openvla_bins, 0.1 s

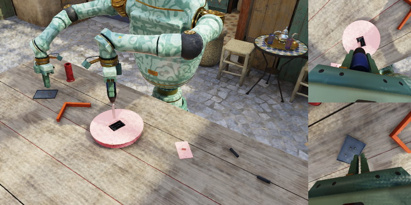R -554 -91 1393, -2 88 47, 71 34 -61, 7. L -171 -48 1074, -2 81 59, -16 -58 80, 37. Base. Camera 836, 1 -80 -60

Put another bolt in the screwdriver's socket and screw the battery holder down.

122 128 132 135 149 140 20 128 128 128 128 128 128 63 128 128 128
